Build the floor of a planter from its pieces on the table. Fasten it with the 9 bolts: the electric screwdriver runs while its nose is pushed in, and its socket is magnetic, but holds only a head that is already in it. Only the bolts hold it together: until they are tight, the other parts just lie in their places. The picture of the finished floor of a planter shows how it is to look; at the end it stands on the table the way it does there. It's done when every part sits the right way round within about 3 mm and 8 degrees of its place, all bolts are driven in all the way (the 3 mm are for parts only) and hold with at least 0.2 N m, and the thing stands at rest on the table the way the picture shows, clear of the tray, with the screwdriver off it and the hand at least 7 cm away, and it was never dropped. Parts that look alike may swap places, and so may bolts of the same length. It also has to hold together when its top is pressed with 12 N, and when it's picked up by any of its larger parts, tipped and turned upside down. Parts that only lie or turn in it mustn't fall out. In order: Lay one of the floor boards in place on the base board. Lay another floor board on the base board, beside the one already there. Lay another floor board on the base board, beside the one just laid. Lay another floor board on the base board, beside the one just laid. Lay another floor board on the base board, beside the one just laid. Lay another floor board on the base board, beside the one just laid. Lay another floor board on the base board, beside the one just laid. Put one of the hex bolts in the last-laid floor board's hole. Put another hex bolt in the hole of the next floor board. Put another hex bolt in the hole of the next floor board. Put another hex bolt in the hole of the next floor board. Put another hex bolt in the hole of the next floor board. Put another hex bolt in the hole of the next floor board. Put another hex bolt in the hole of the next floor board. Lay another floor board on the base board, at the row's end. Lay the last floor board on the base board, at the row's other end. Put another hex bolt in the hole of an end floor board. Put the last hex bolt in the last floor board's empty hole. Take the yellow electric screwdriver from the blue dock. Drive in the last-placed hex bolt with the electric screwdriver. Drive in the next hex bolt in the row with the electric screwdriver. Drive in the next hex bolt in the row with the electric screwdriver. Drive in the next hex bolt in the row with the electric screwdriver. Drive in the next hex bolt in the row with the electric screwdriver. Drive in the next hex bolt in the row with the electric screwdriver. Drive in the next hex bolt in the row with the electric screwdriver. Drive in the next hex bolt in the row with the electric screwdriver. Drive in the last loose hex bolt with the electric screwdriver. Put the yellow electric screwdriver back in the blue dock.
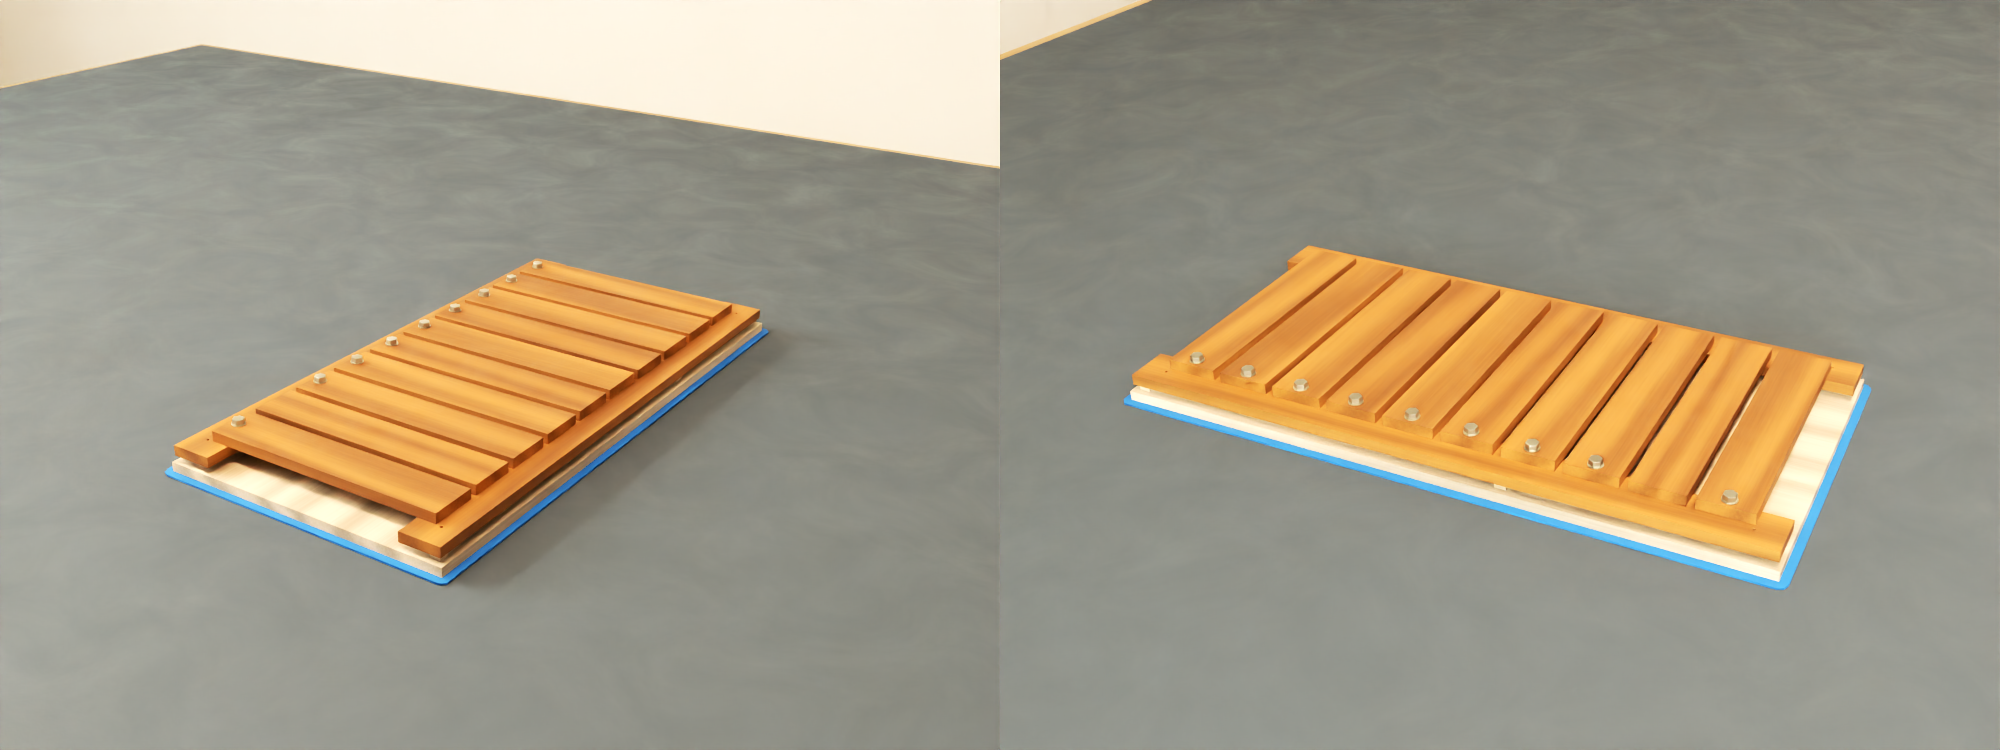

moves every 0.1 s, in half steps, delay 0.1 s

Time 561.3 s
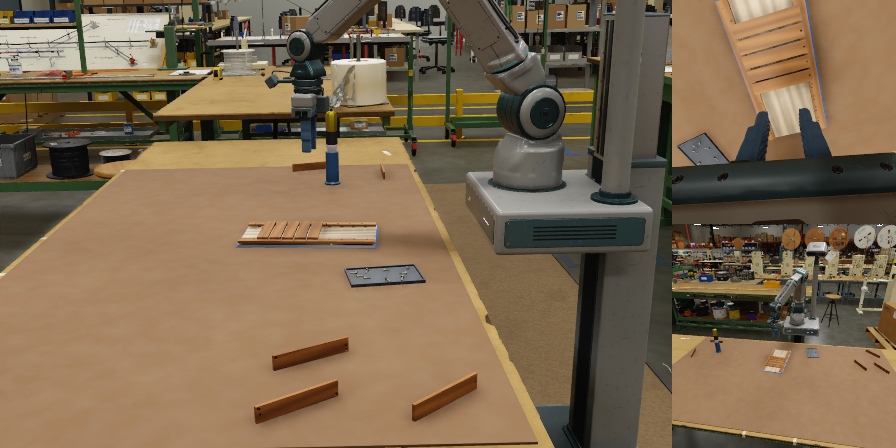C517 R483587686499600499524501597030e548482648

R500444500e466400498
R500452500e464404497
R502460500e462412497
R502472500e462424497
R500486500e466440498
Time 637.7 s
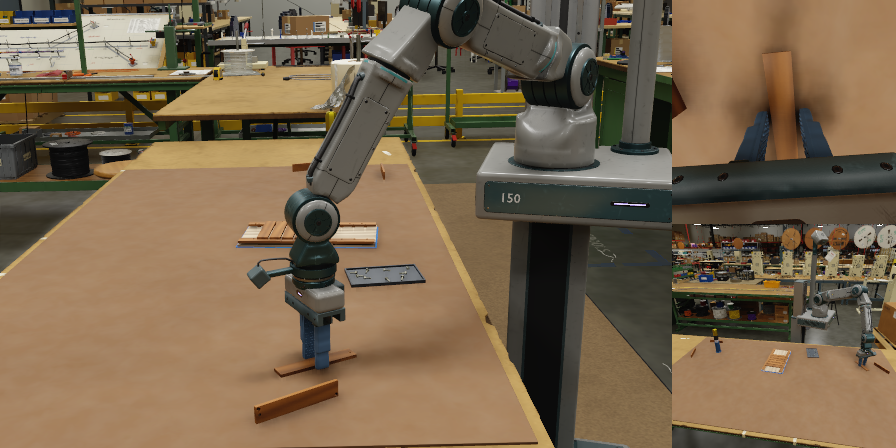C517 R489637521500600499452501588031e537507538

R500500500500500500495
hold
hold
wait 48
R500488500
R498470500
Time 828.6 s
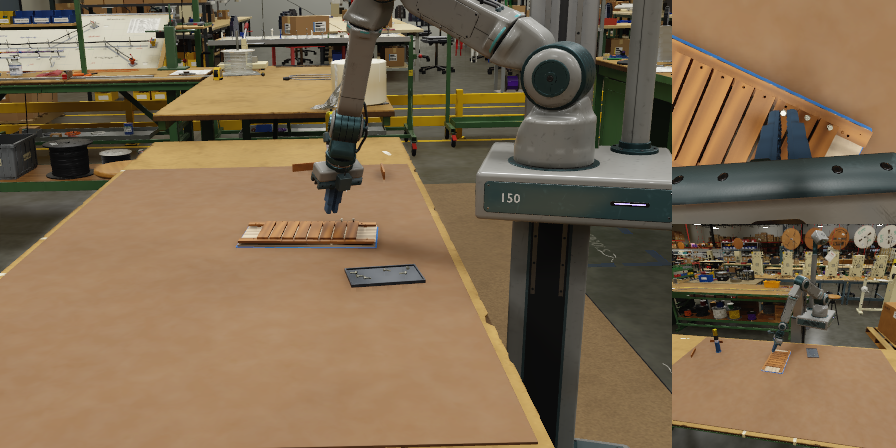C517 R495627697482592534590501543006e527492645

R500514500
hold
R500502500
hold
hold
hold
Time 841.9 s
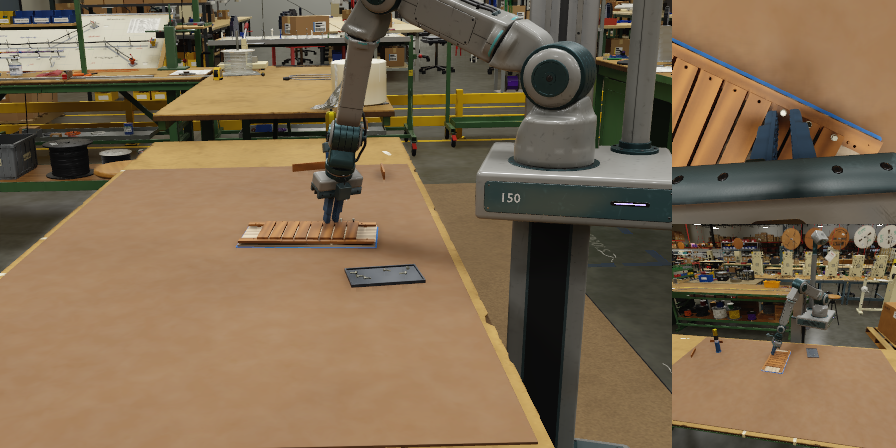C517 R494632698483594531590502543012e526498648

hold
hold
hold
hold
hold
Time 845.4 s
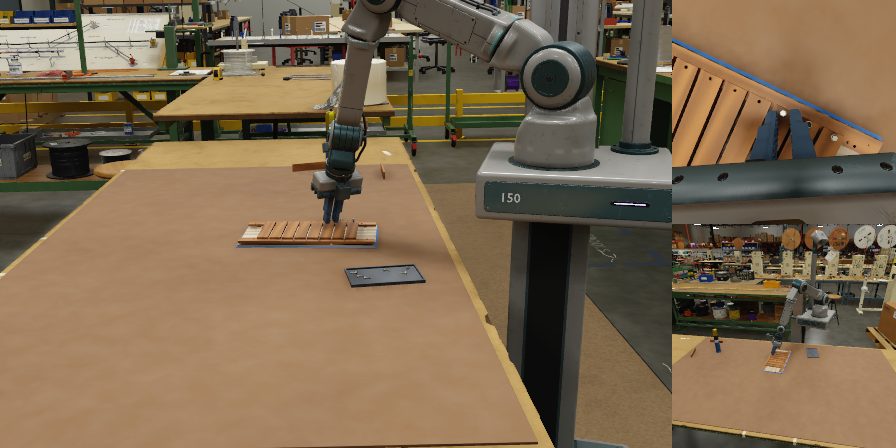C517 R494632698483594531590502543012e526498648

hold
hold
hold
hold
hold
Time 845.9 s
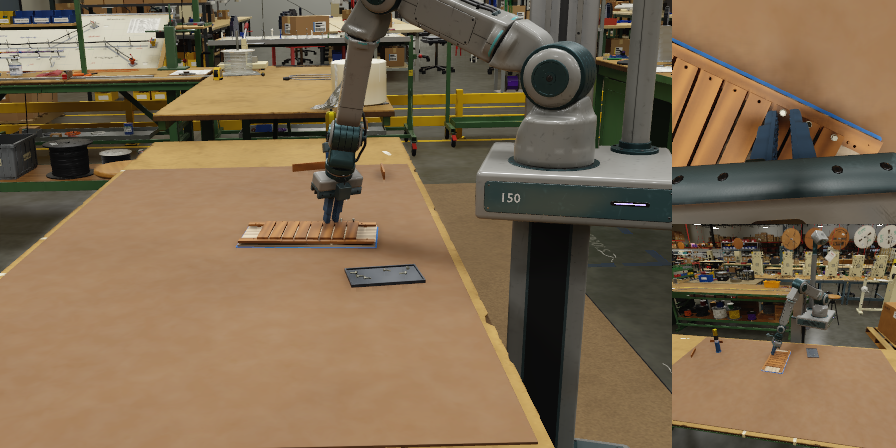C517 R494632698483594531590502543012e526498648

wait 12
R501488496498500500500
R502472490496498499506
R508470465487484495500
R521484431474466488500
R529496406465456481500
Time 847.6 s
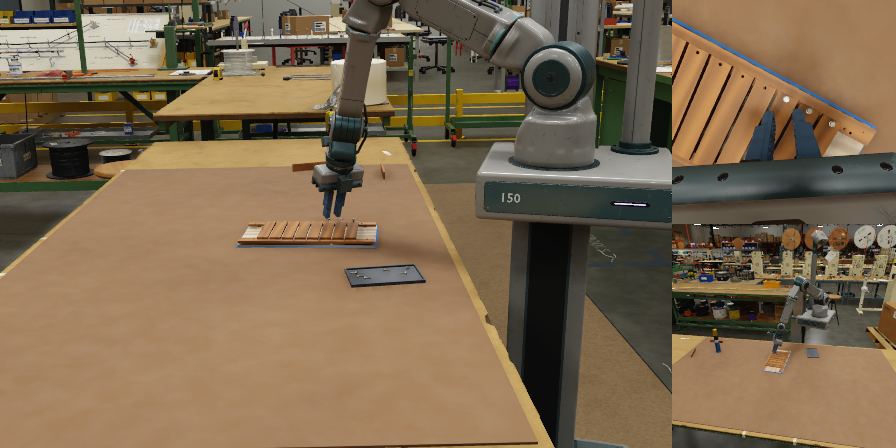C517 R495628695483595526588503547018e526494645

R532500391462452477500
R534500385462450470500
R537498388463450464500
R539498390465452459500
R542498393469454456500
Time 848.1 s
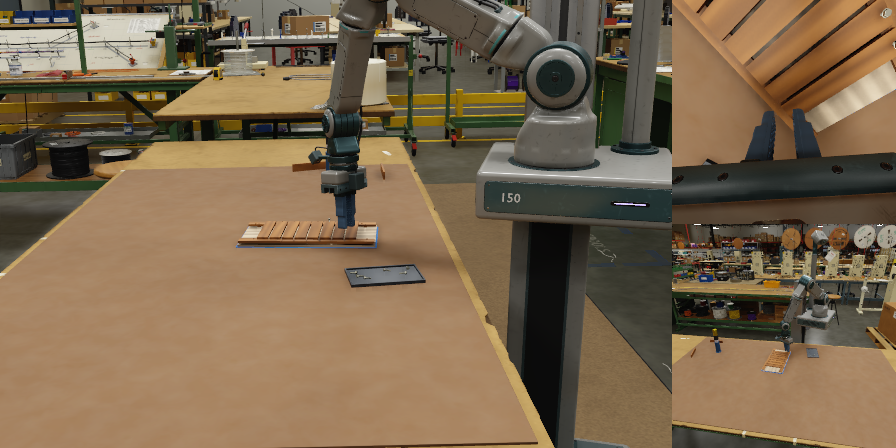C517 R505627665507599488558506581018e523492636

R543498395474454453500
R543496399479456450500e455546413
R542494401484456445500
R542494401489458444500
R541494407495462445500
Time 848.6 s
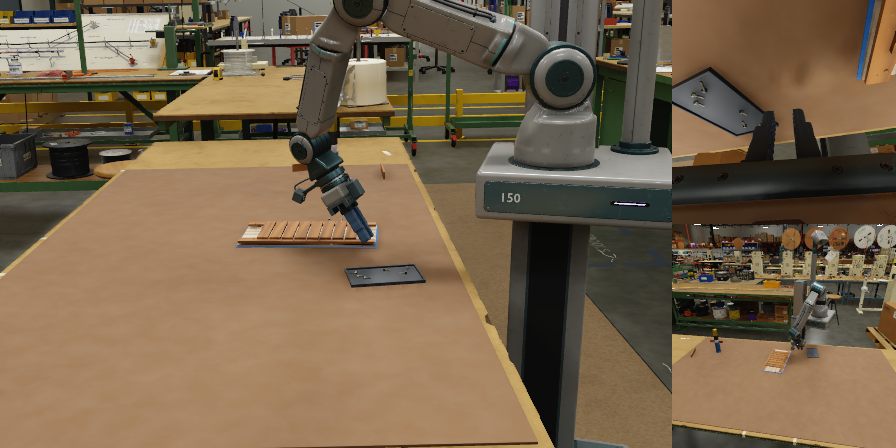C517 R516626638555581482524505597018e512501615

R537494414498464446500
R528506435502472457500
R518524461502482474500
R508530483501492488500
R501524494499498496500
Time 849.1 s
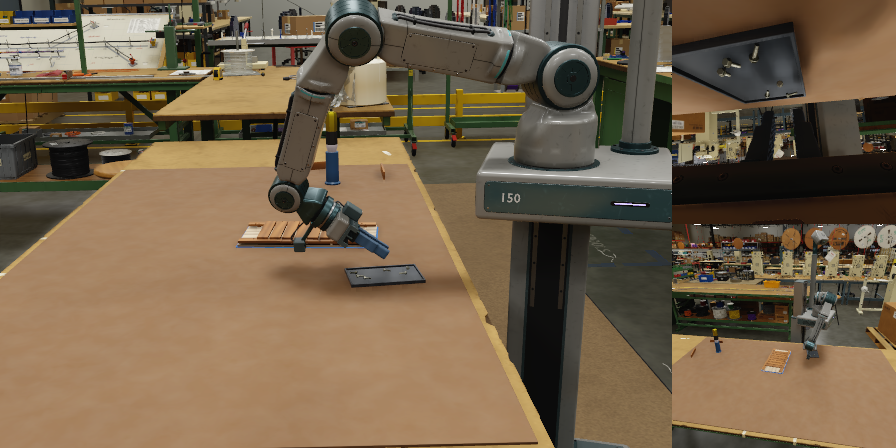C517 R523629621583556499500500600018e507517594

R500514498
R500506500
R500502500500500500500
hold
hold
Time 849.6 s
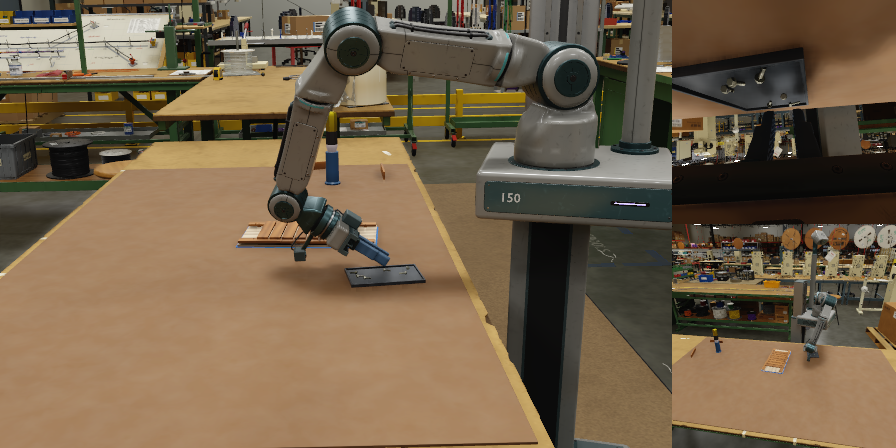C517 R523631621584555500500501600018e506521594

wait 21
R500502500500500500493
R502510500500498500500
R502516500
R500516500500498500500
R500512502
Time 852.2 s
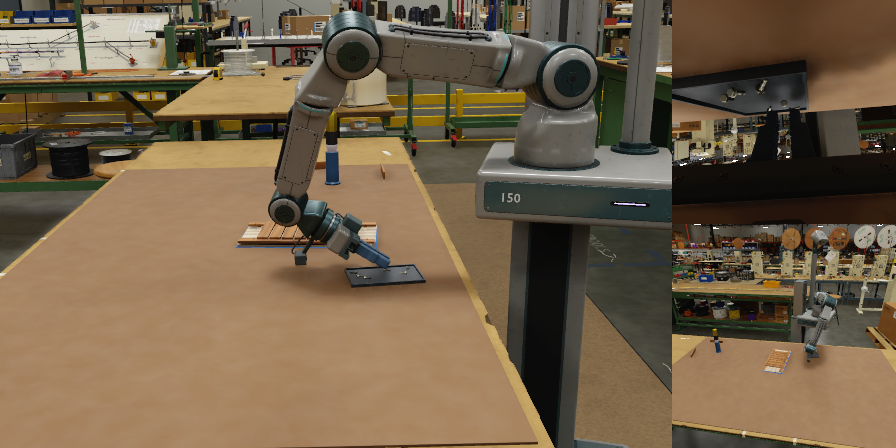C517 R524634621584555500499501600011e506523594

R500510502
R500508502
hold
R500502500
hold
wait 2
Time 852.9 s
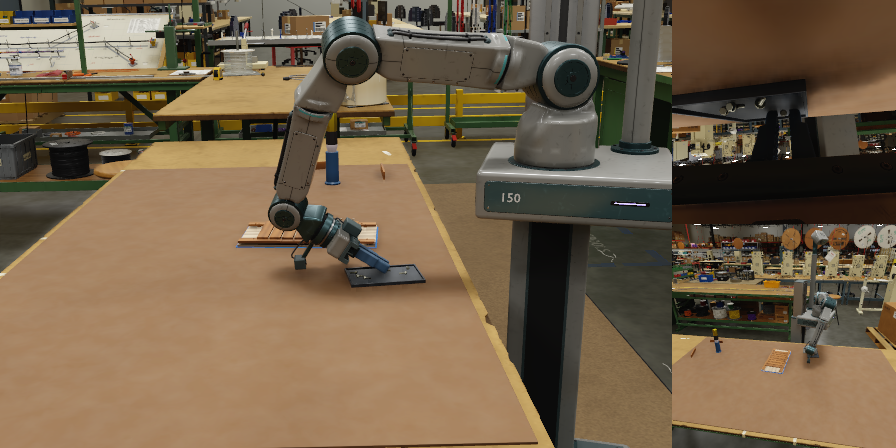C517 R523635621584555501499501600011e506525594

hold
hold
hold
hold
hold
hold
hold
hold
R500502500500500500489
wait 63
R500500500
R502488500
R501470502
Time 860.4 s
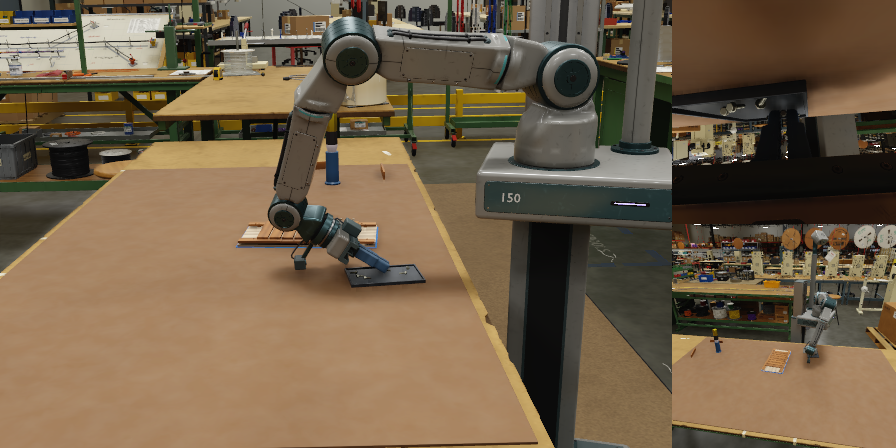C517 R523635621584555501499501600006e506525594

R495450511502504507500
R488440524505510514500
R474456549510522525500
R461482577518534537500
R453498594522542544500
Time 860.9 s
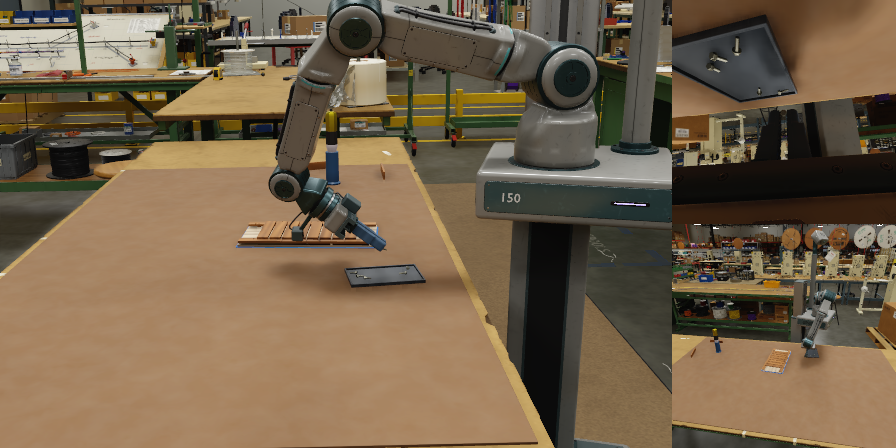C517 R521625626577563497507497600006e508512597

R448502597526542545500
R451500595528542546500
R453500594531544544500
R456500597532546545500
R454502598533546543500
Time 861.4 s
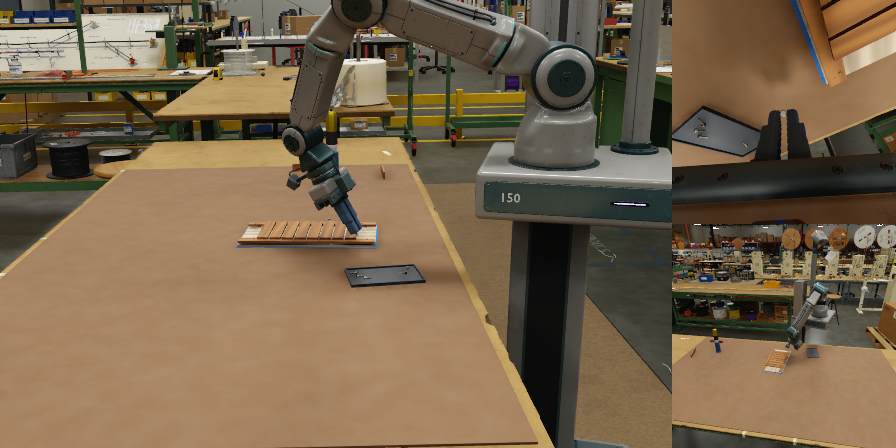C517 R508624651543590491548486587006e512501612

R454500600535546541500
R455498602538548540500
R455496602538548538500
R455494602538550538500
R456494598539548536500
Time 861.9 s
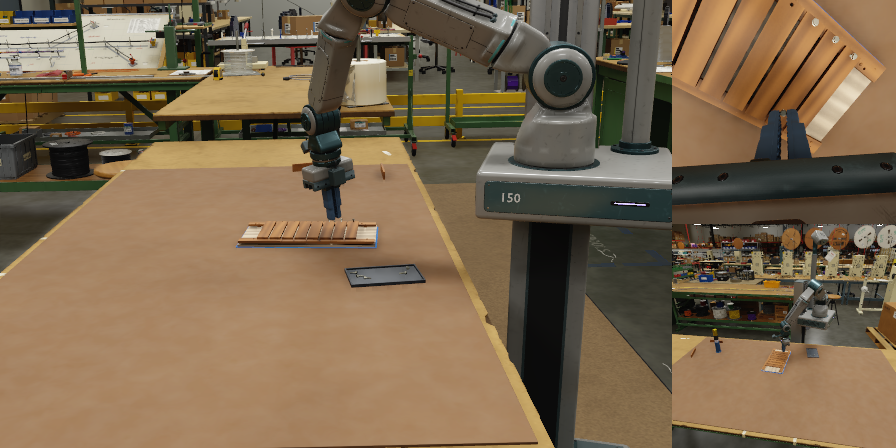C517 R496624678507599511584488553006e515497621

R460496591538544532500
R470512565528532521500
R481530535516518512500
R490534514507508506500
R497524503
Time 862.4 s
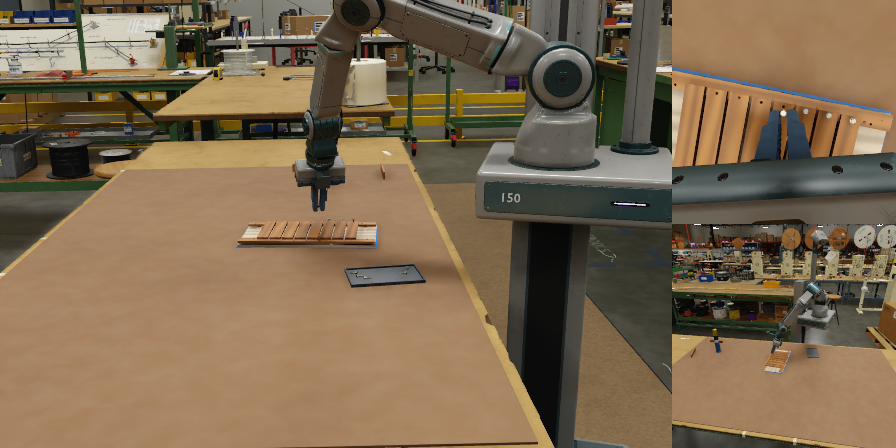C517 R487626698493593537598500520006e513504623

R500514500
R500508498
hold
R500500498
hold
hold
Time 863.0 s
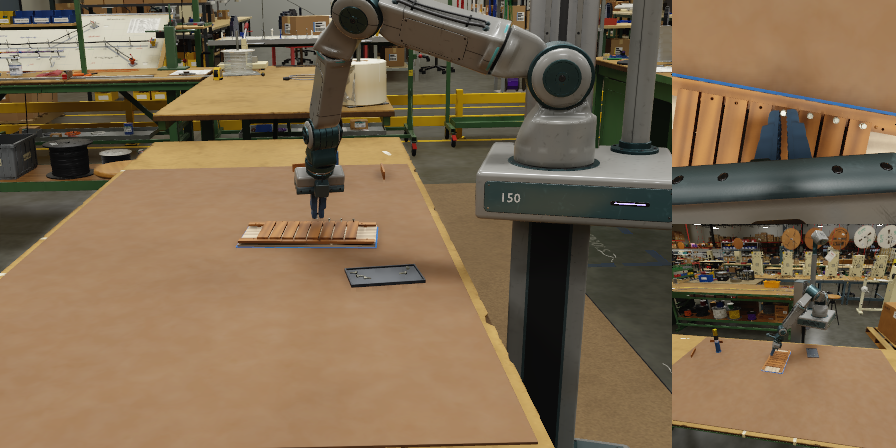C517 R487629698492592538598501519006e512507624

hold
R500500500502500500500
hold
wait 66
R500504500
R502506500
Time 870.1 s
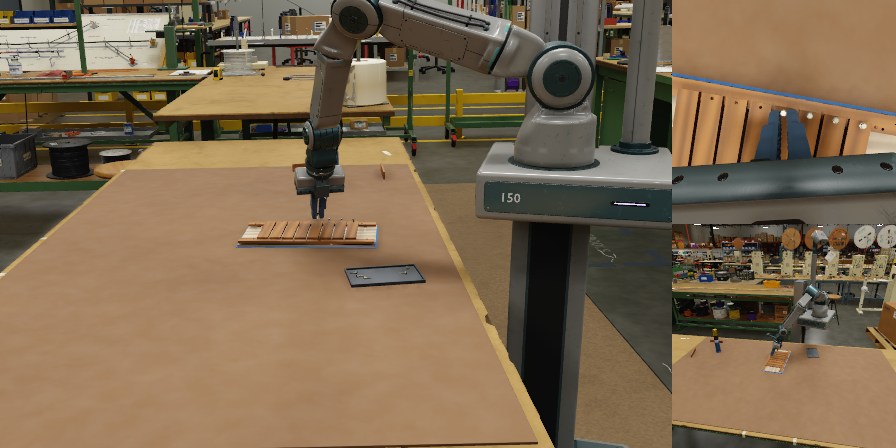C517 R487629698492592539598501519006e512507624

R502506500500500502500
R502504500
R501504502
hold
R500502500
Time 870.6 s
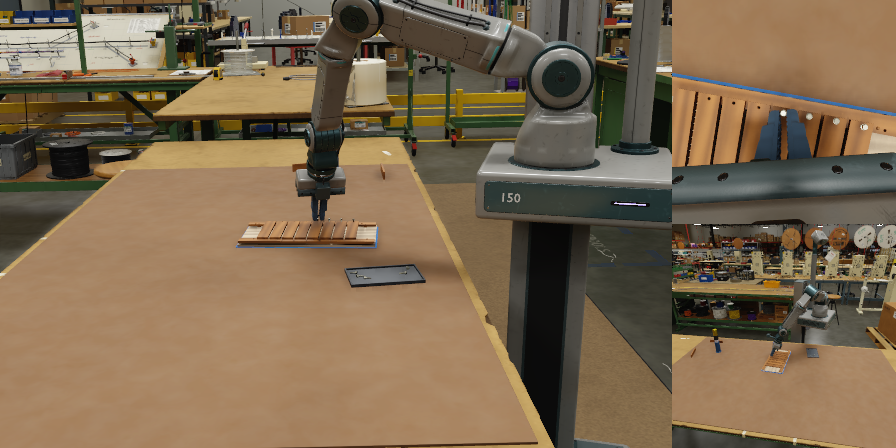C517 R487631698491592538598502519006e512507626

R500502500
hold
R500500502
hold
R500500500
hold
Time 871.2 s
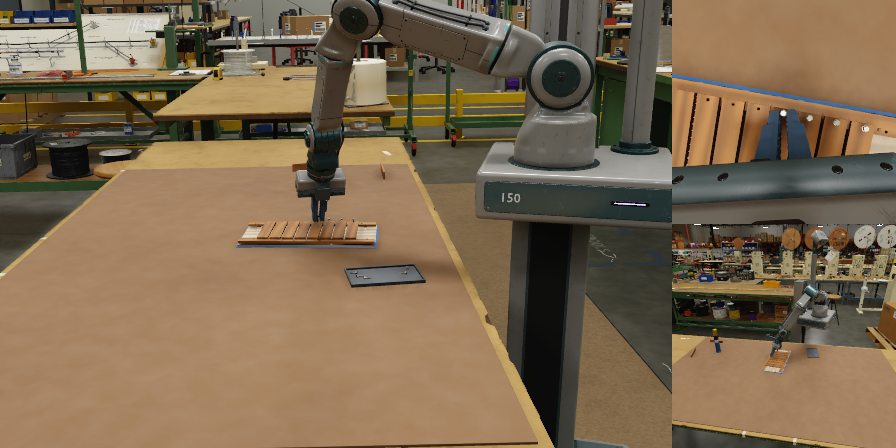C517 R487631699491592538598502519006e512508626

R500502498
hold
R500502500
R500504500
hold
R500506500
hold
R500500500
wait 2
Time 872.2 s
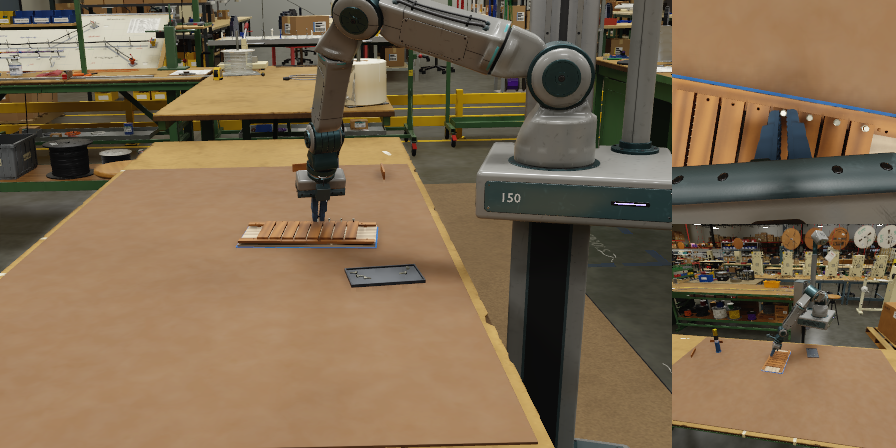C517 R487631699491592539598502519006e512508626

hold
hold
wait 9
R500498500
hold
R500498498
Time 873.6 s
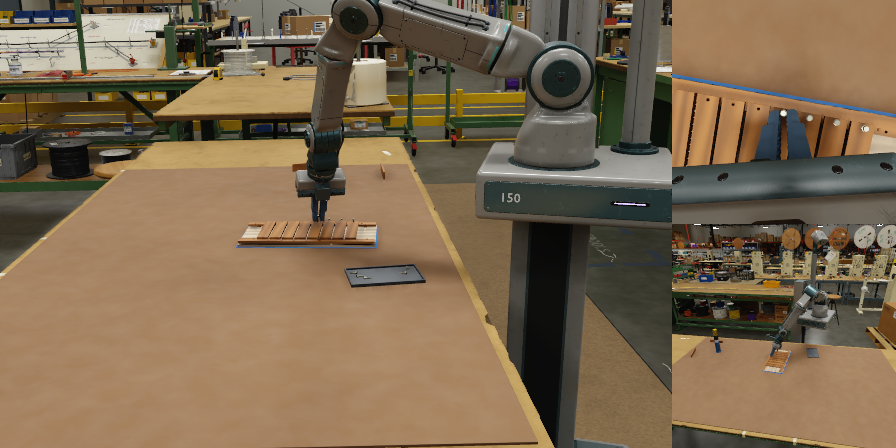C517 R487631699491592538598502519006e512508626

hold
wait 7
R500502502
hold
hold
R500502500
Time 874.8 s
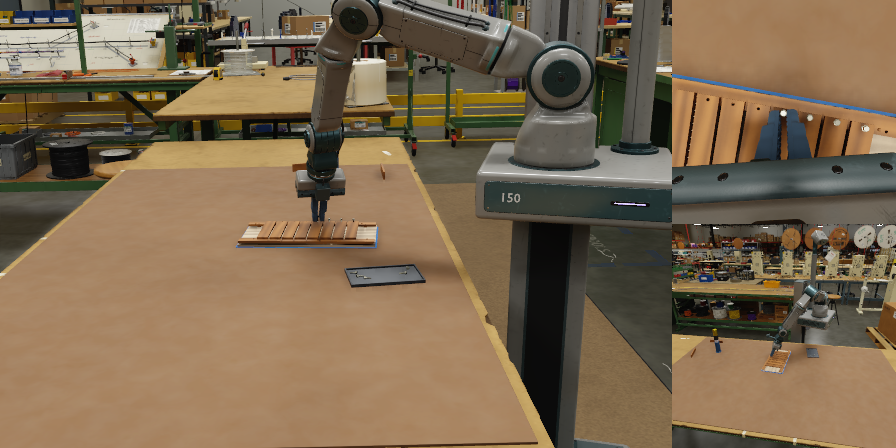C517 R487631699491592538598502519006e512508626

hold
hold
R500502500498500500500
hold
R500502500
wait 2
R500502500
hold
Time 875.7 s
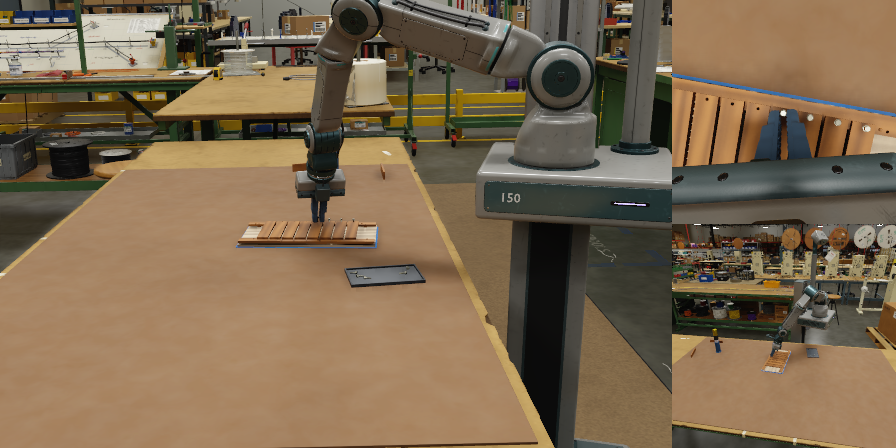C517 R487632698491592538598502519006e512508626

R500502500
R502502500
hold
hold
hold
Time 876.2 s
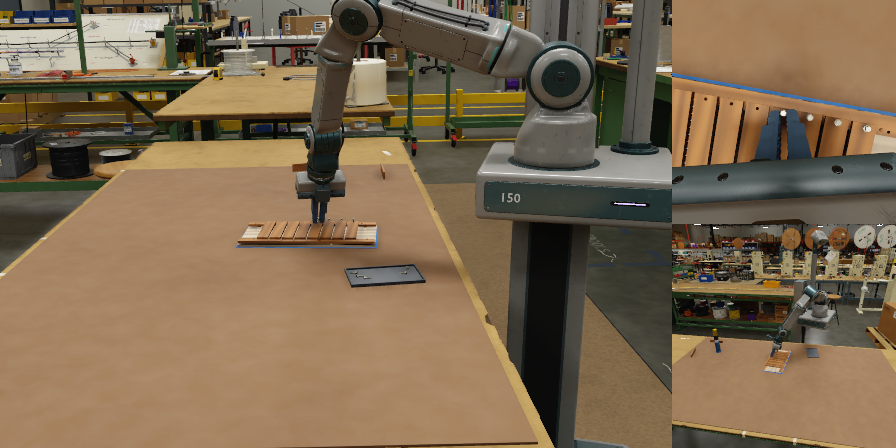C517 R487632698491592538598502519006e512508627

hold
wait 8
R500500500500500500515
R500500500500500500506
hold
hold
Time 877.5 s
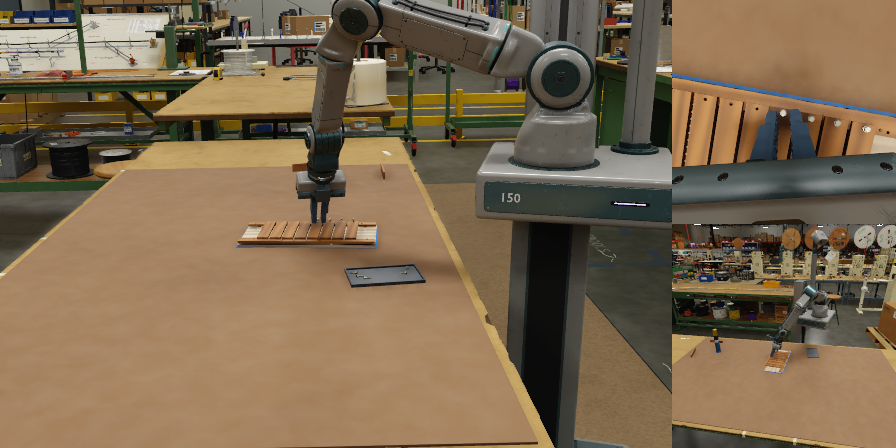C517 R487632699491592538598502519012e512508627

hold
hold
hold
hold
hold
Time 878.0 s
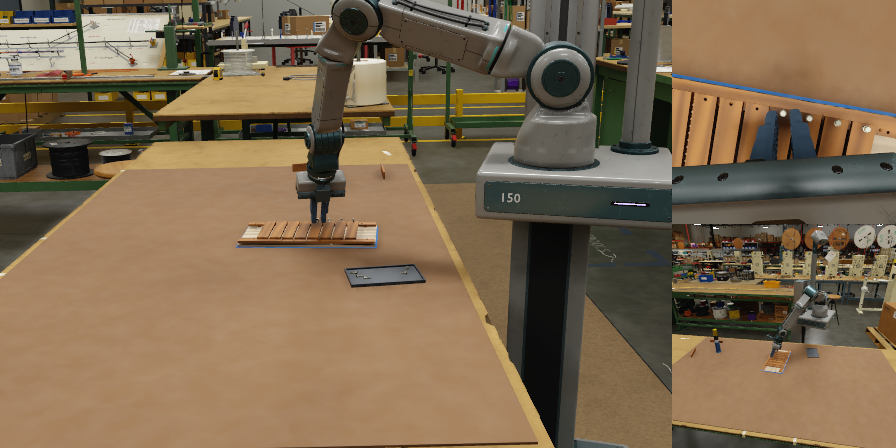C517 R487632699491592538598502519012e512508627

hold
hold
hold
hold
hold
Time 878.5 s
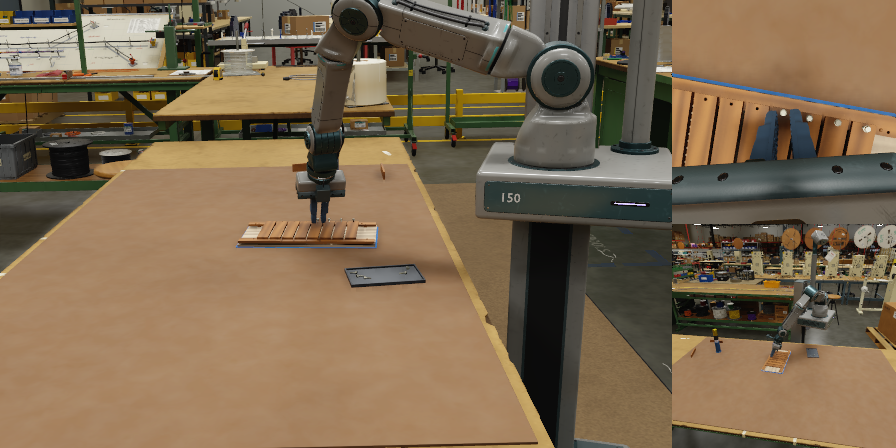C517 R487632698491592538598502519012e512508627

hold
hold
hold
hold
hold
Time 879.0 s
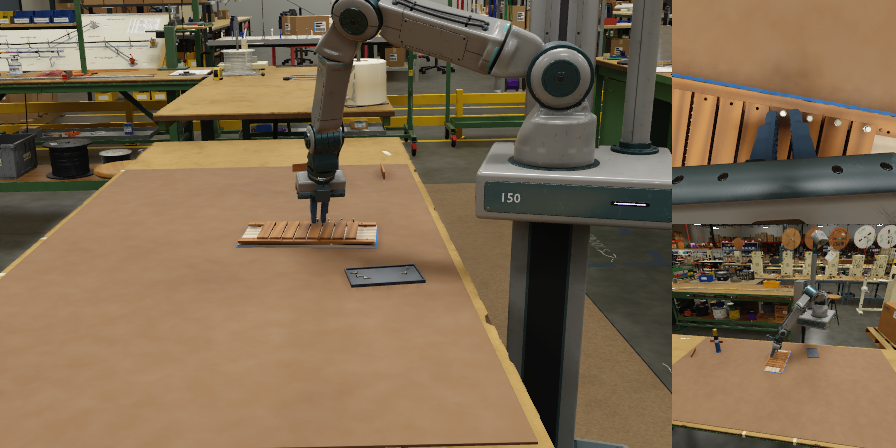C517 R487632698491592538598502519012e512508627

hold
hold
hold
hold
hold
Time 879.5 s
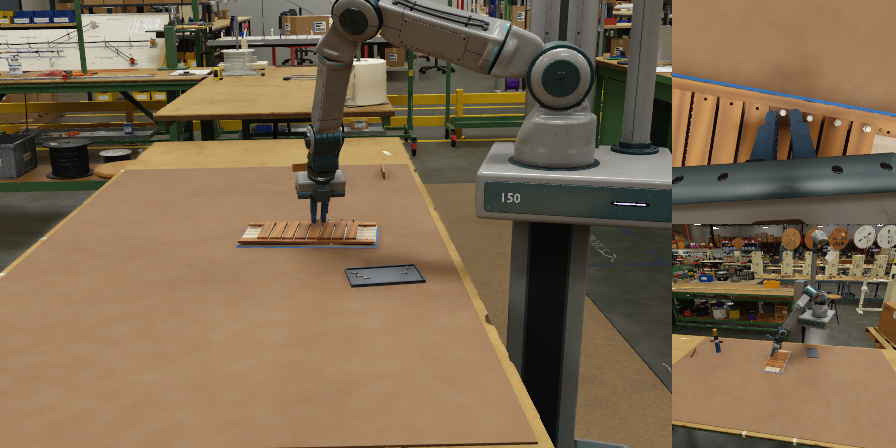C517 R487632698491592538598502519012e512508627

hold
hold
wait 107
R500498500
R501484496499498498500
R503470486495494495506
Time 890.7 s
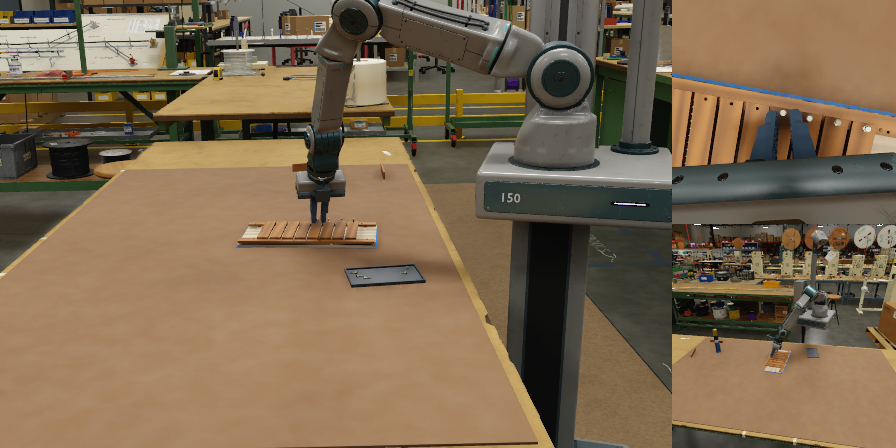C517 R487632698491592537598501519012e512508627

R507472454479478487500
R515486421463460475500
R520496400453448466500
R525502389450444461500
R529504388452442458500
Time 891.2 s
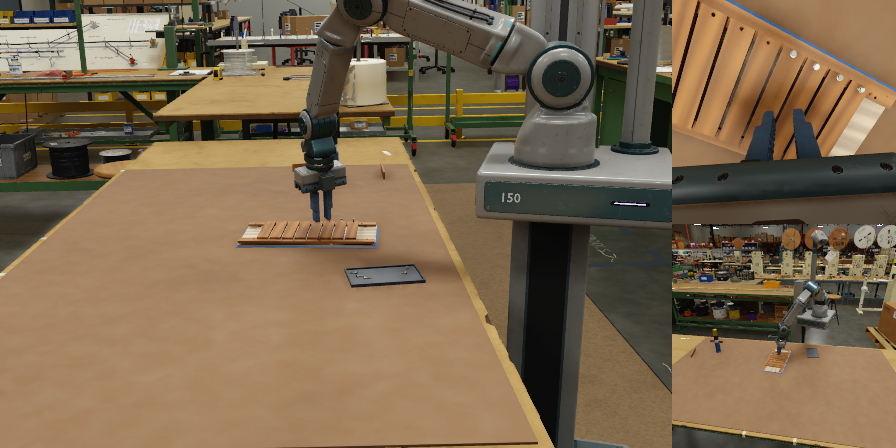C517 R490627681503599510587492549018e514501625

R533502389457442457500
R530498390461442458500
R529496394463442456500
R532496399469442456500
R532496401475440457500
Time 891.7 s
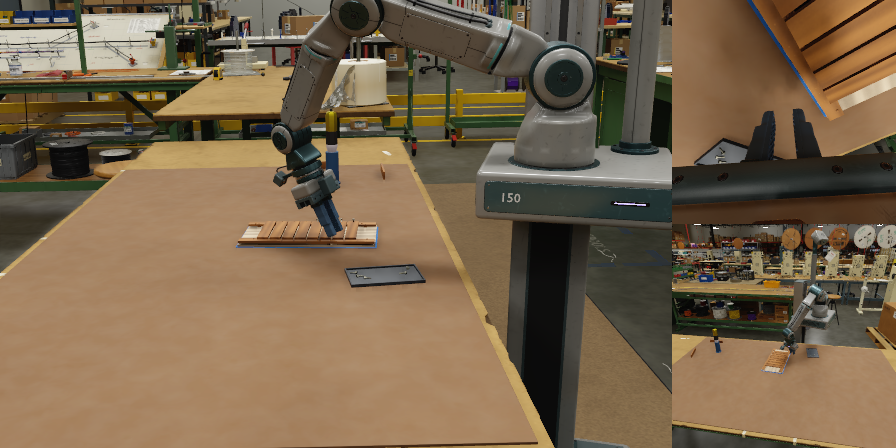C517 R498627653542590488546490588018e511506619

R530494402479440458500
R525492405483442461500
R522492409488442462500
R524494409494442466500
R522496415499446471500
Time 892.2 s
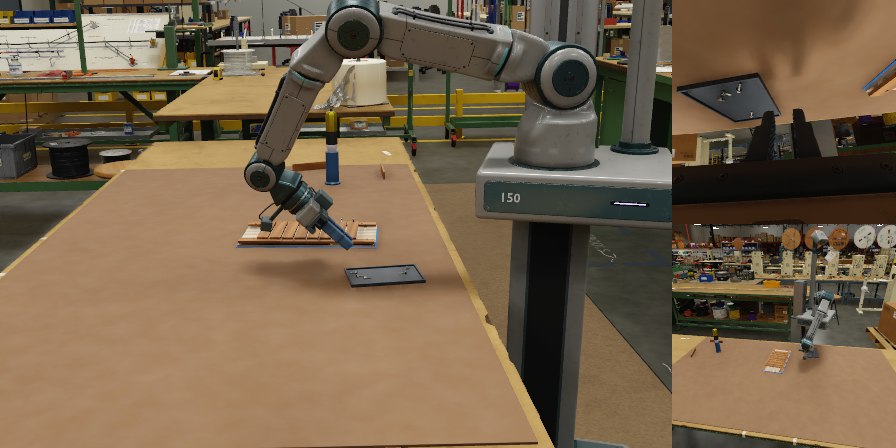C517 R505626630571570504497497600018e507514599

R518498424502452476500
R513514447502466482500
R507528469500480490500
R505530489501490496500
R501520496
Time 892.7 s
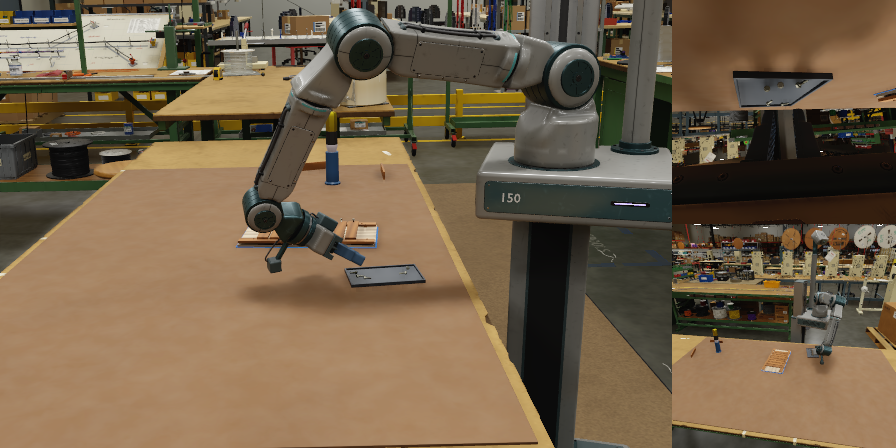C517 R509629613577555533460501591018e509522579

R500512498
R500506500
hold
hold
hold
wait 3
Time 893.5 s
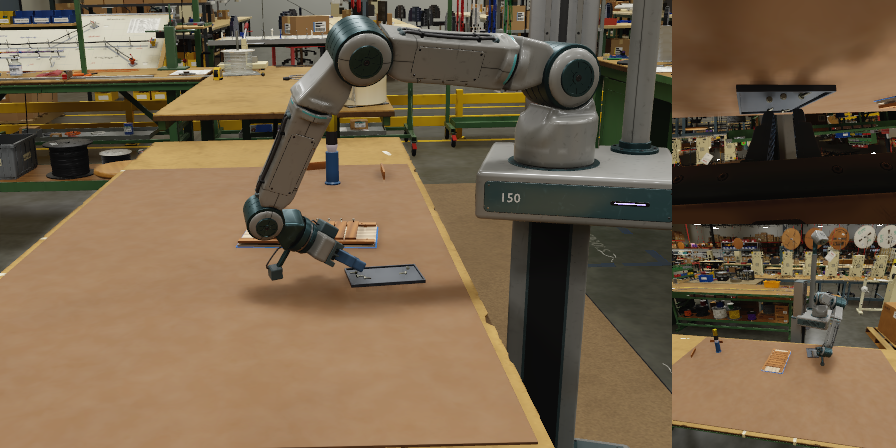C517 R509631613576555534459500591018e509524578

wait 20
R500500500500500500493
R502506500502504500500
R502512500507506504500
R501516502507506504500
R500514500
R500512500502502500500
